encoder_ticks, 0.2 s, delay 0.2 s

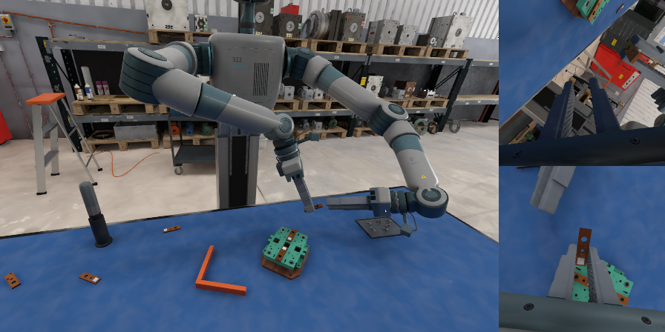R joints 88 17 -112 108 -124 50 39, 579 78 151, 29 37 -88, 90 -42 12, 16. L joints 64 33 -90 53 -36 97 10, 551 177 124, -60 -72 -34, 32 -61 72, 23. Torso joints 776. Base. Camera 1069 -253 551, -86 24 -44, 25 97 4
3047,2240,779,3282,642,2620,2495,16,2771,2424,1023,2650,1643,3147,2162,23,776,0,0,2048

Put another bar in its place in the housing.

3135,2190,656,3219,881,2590,1970,9,2773,2426,1024,2655,1643,3145,2165,23,773,0,0,2048
